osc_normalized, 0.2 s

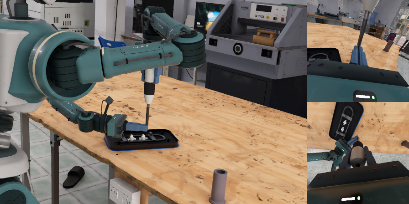R 424 -119 272, 1 1 -100, 29 -96 -1, 37. L 418 -112 96, 64 -77 1, -77 -64 0, 2. Base. Camera -485 -1133 592, 65 71 -28, 75 -66 6

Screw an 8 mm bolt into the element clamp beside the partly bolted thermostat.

[-0.001, -0.010, -0.002, -0.007, -0.001, -0.041, 1.00, 0.000, 0.000, 0.000, 0.000, 0.000, 0.000, 0.95, 0.000, 0.000, 0.000]
